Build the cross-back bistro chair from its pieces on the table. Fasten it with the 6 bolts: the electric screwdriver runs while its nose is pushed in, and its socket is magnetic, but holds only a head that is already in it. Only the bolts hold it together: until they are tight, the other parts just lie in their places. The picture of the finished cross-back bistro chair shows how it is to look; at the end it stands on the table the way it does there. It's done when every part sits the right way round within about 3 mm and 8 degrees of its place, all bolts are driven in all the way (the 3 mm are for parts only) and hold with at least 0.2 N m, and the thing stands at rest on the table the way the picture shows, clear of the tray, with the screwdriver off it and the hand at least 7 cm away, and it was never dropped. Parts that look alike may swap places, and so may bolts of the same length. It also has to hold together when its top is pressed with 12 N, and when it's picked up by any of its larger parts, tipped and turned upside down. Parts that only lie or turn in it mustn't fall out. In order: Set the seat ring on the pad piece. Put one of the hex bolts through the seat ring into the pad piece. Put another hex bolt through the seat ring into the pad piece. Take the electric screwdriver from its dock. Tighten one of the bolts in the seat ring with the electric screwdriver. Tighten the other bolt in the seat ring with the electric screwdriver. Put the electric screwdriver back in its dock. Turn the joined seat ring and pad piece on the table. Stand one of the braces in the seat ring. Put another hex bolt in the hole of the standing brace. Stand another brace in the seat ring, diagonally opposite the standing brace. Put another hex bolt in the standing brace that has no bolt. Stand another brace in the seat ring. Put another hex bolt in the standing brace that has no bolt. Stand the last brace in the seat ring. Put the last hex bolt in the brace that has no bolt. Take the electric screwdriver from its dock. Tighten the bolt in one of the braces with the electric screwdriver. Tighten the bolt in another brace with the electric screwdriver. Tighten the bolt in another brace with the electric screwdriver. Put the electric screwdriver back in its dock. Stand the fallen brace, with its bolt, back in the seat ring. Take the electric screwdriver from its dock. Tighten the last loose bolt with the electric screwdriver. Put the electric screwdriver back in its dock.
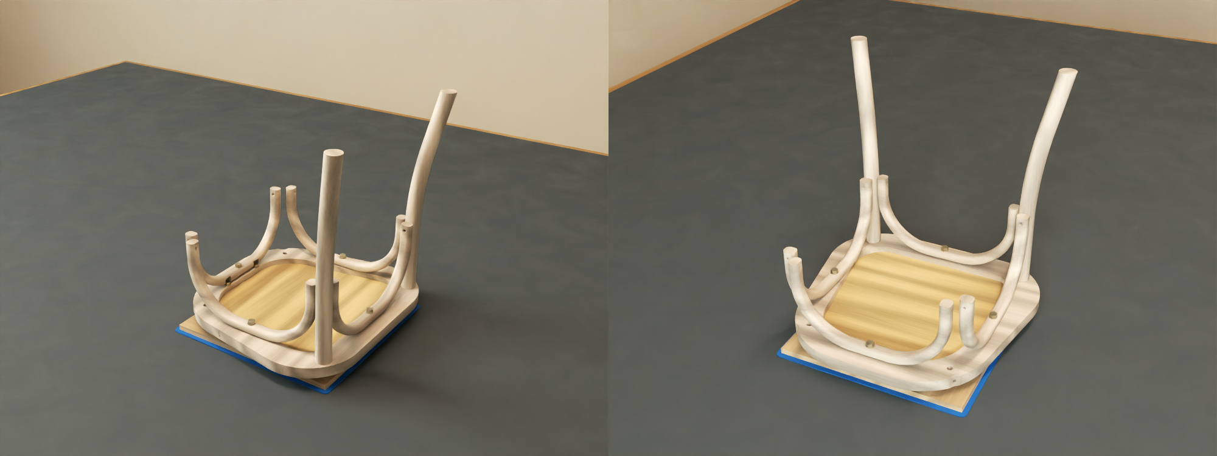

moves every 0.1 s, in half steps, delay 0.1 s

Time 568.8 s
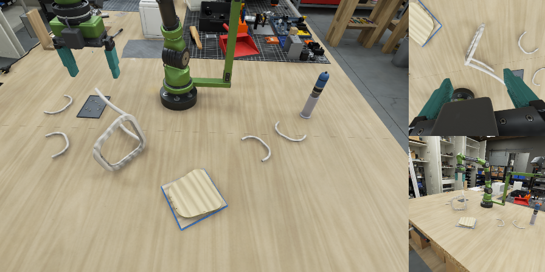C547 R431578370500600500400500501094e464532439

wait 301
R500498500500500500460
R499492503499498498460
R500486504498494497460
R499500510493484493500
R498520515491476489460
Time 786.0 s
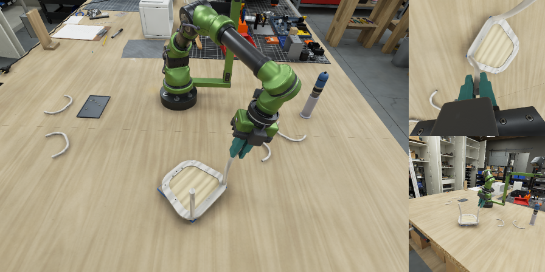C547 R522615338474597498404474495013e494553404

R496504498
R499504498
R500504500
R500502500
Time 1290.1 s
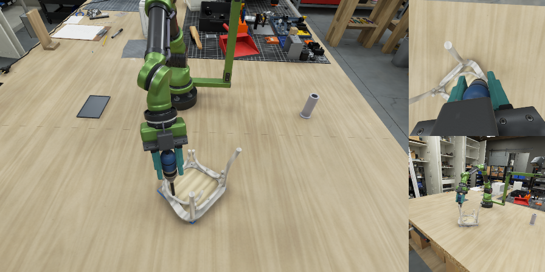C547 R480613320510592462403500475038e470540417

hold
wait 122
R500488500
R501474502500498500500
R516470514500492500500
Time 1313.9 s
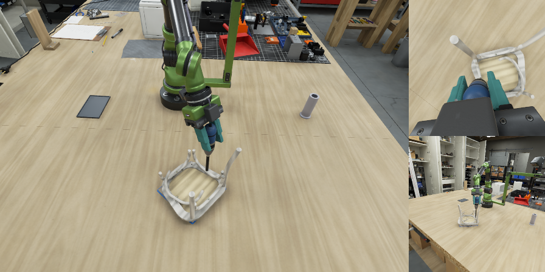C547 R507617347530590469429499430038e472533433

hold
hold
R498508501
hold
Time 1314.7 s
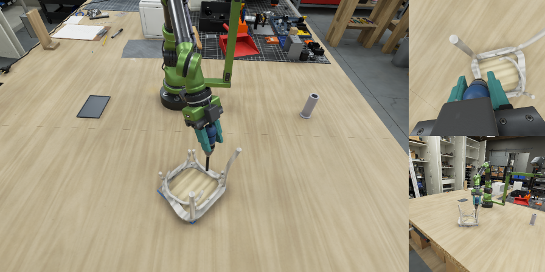C547 R507617347530590469429499429038e472533433

hold
R497510499
hold
hold
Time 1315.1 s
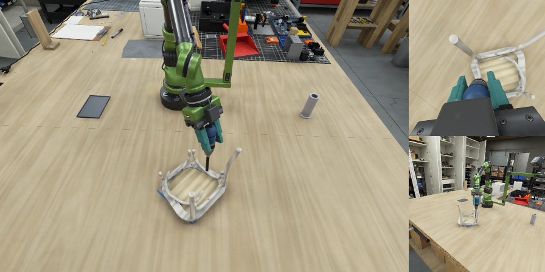C547 R507618347530590469429500429038e472533433

R500510500
hold
hold
hold
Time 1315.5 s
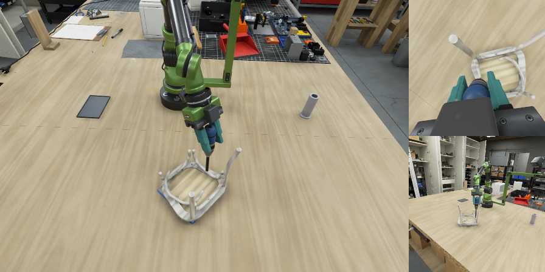C547 R507618347530590469429500429038e472533433

hold
hold
hold
hold
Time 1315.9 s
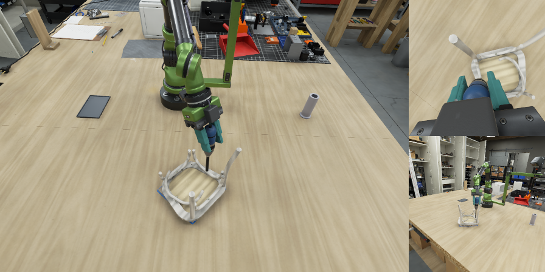C547 R507618347530590469429500429038e472533433

hold
hold
R500510500
hold
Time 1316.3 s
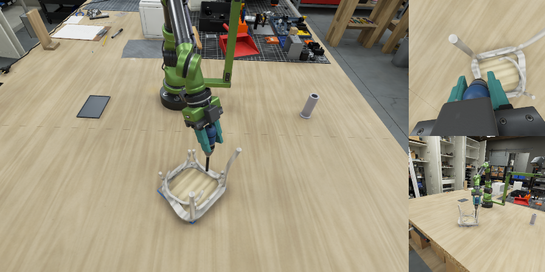C547 R507618347530590469429500429038e472533433

hold
hold
hold
hold
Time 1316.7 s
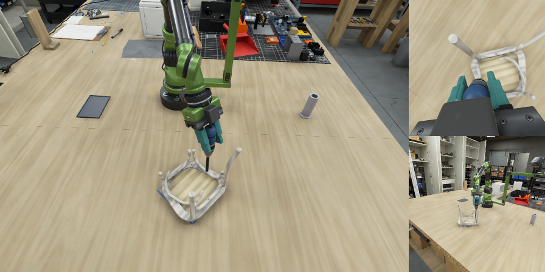C547 R507618347530590469429499429038e472533433

R498510501
hold
hold
hold
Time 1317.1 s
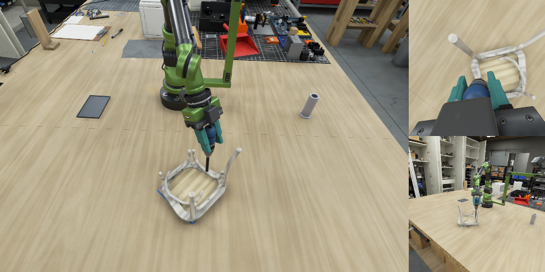C547 R507618347530590469429499429038e472533433

hold
hold
R500510500
hold
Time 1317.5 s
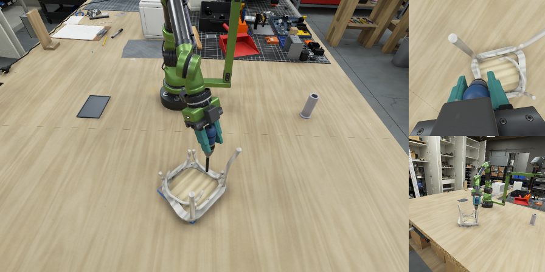C547 R507618347530590469429499429038e472533433

hold
hold
hold
R498510501
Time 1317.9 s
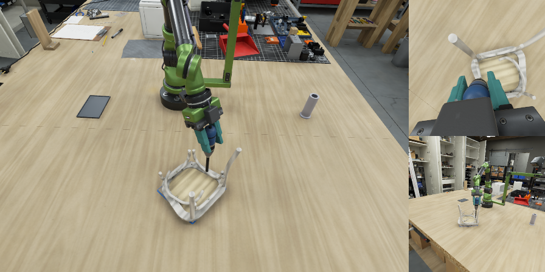C547 R507619347530590469429499429038e472533433

hold
hold
R500510500500500500500
hold
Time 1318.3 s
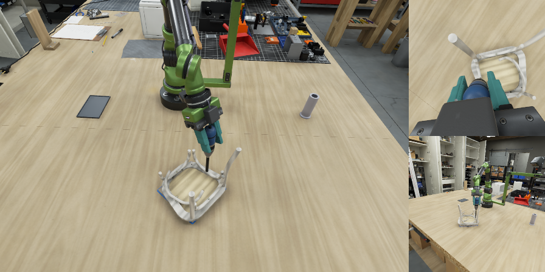C547 R507619347530590469429500429038e472533433

hold
hold
hold
hold
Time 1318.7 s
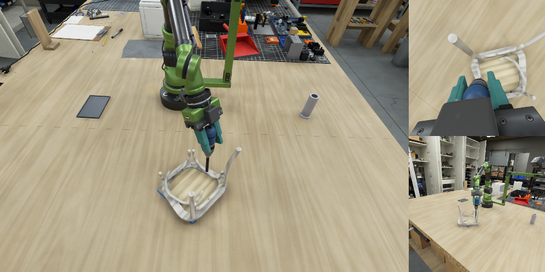C547 R507619347530590469429500429038e472533433

hold
R500504500
R500476500
R500446500
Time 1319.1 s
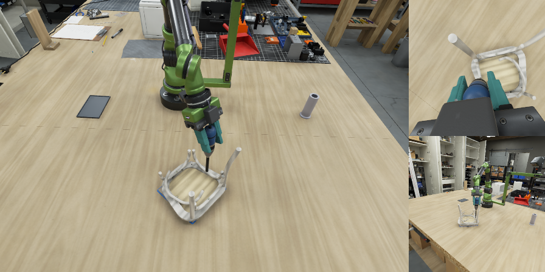C547 R507618347530590469429500429038e472533433

R502450499
R500476500
R500494500
hold
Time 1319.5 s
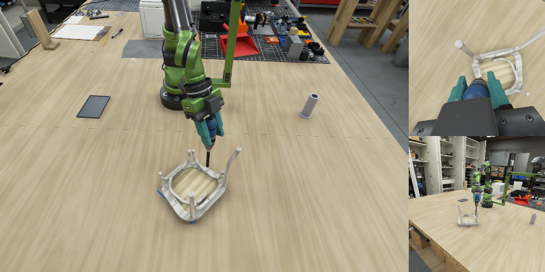C547 R507611347530590469429500429038e472532436

hold
hold
hold
hold
hold
hold
hold
hold
hold
hold
hold
hold
hold
hold
R500498500
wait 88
R505494504500498500500
R514488510500496500500
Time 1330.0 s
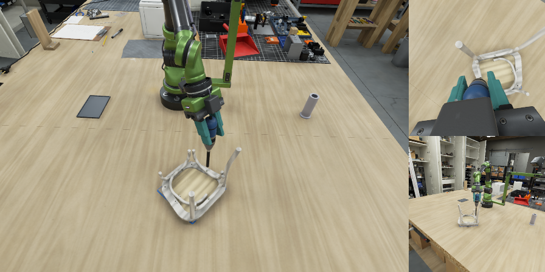C547 R507610347530590469429500429038e472532436

R532482525500492500500
R555482543500484500500
R575484557500478500500
R582484564501474502500
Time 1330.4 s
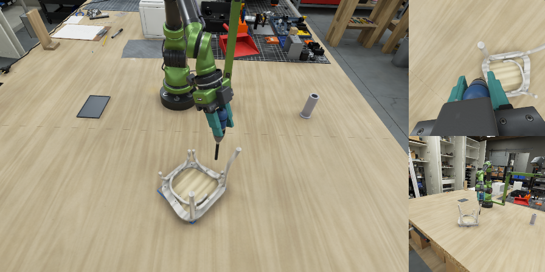C547 R516607354533590472436499423038e473531439

R587484568501470502500
R588482570500470500500
R588480570502470499500
R587480568502468499500
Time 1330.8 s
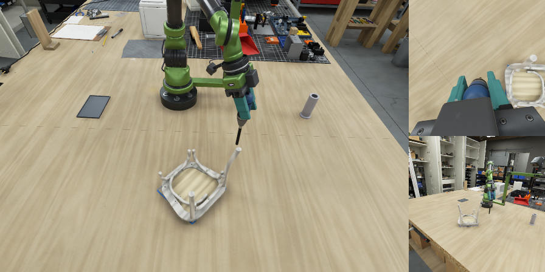C547 R535604369537591480454499411038e476531445

R586480567500468500500
R588480566500470500500
R588482566500470500500
R588484566500470500500
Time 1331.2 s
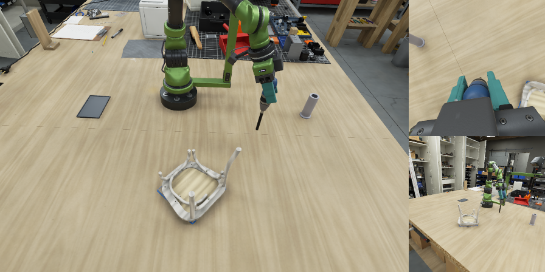C547 R554600384541591489476499403038e478531445

R588484566500470500500
R588484566499470498500
R589482567501470497500
R587482568502470499500
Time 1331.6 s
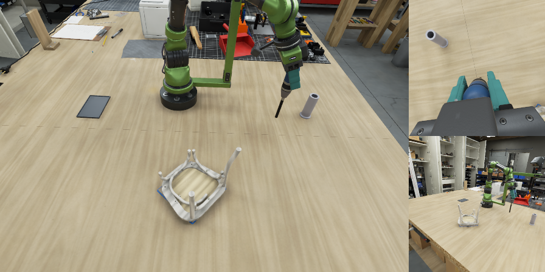C547 R573597398542591499499499400038e482532439

R584480570500470500500
R583480569500470500500
R584478570500470500500
R584478570499470498500
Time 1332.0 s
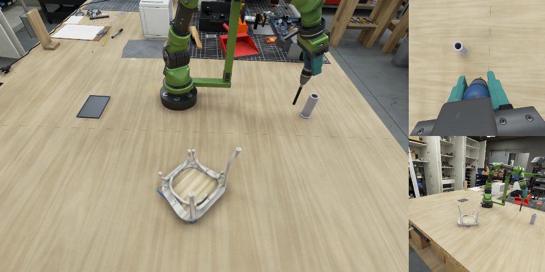C547 R592593413541591508521499402038e492536431

R585478569501470497500
R585480565502472499500
R579488559500476500500
R565500552499480498500
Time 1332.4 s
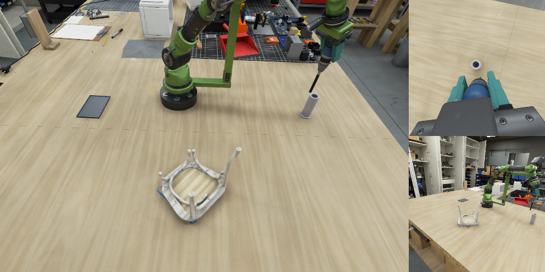C547 R610589428538591517542500409038e510545427

R545510535501486497500
R522518517
R507520503e503506489
R502512499
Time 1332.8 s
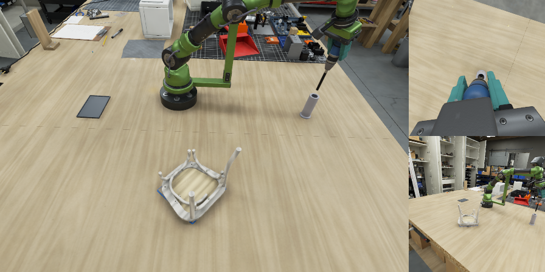C547 R618592435537591521549500413038e521553429

R499506498
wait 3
R500498500
hold
hold
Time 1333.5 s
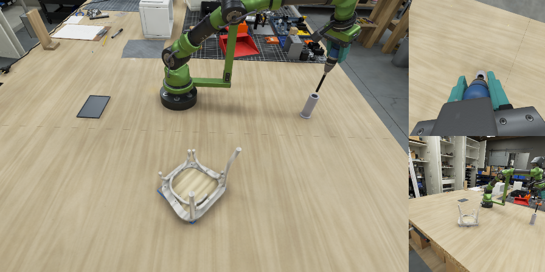C547 R618593434537591521549499413038e520553427

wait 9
R500500500
R499512498502500499500
R498526497502500496500
R498536497
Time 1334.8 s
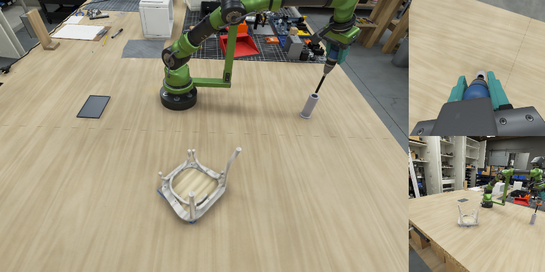C547 R618595434538590521549500413038e520553427

R497542499
R498546501
R500548500
R500548500
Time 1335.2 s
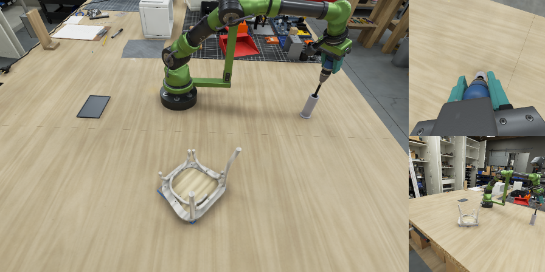C547 R618605434539590521549499413038e518553424

R499546498
R498546497
R499546498
R500540500
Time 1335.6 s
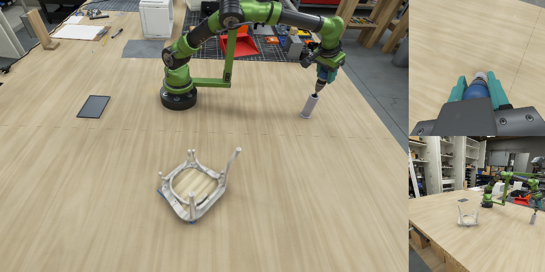C547 R618616434539590521549499413038e519555422

R500530500
R500520500
R500512500
R500508500
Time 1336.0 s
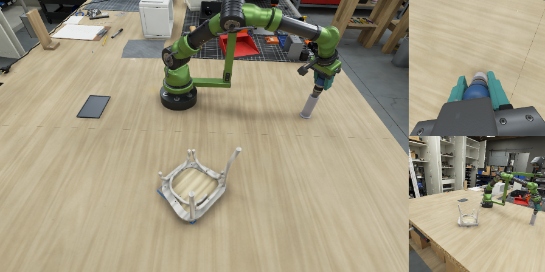C547 R618622434539590521549499413038e520557420

R500508500
R500508500
R499506498
hold
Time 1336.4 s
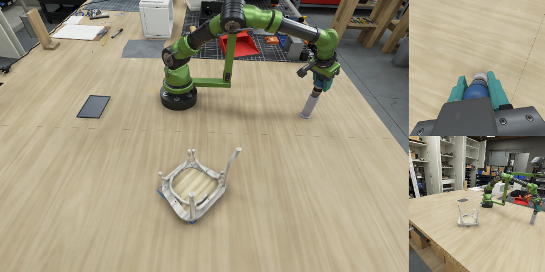C547 R618624434539590522549500413038e520557420

R498502497
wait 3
R501504497498500501514
hold
hold
R500504496500500500500
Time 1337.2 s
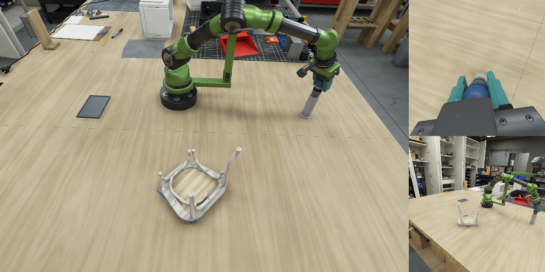C547 R618624434539590522549500413044e520557420

hold
R498500501
hold
hold
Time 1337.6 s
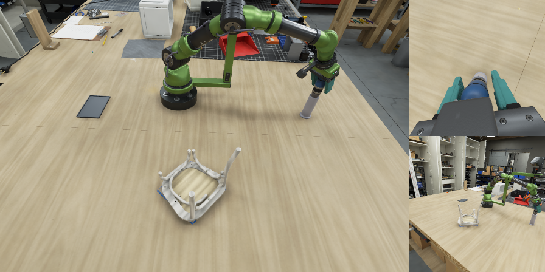C547 R618625434539590522549500413052e520557420

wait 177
R500492500
R501476502
R501450502
R503426501
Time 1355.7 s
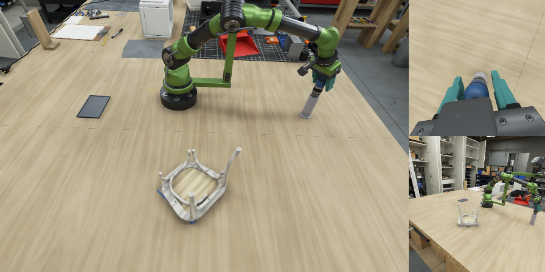C547 R618621434539590522549500413052e520557420

R502410499
R493402497
R472426482499506503474
R441474459499516506500
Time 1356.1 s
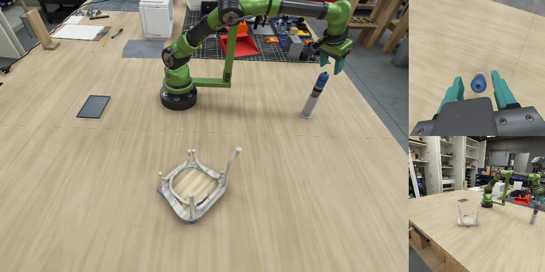C547 R617601433539590522549500413052e518553424

R422512442499522506500
R417526438500524507500
R417528438501526509500
R415526439501526509500
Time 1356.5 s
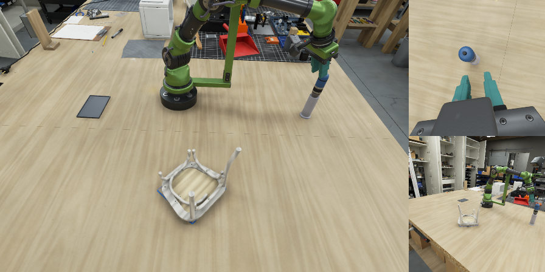C547 R601604421538591515534501406026e504544424

R415524439500528507500
R417522438501528509500
R419520437501528509500
R421520436501528509500
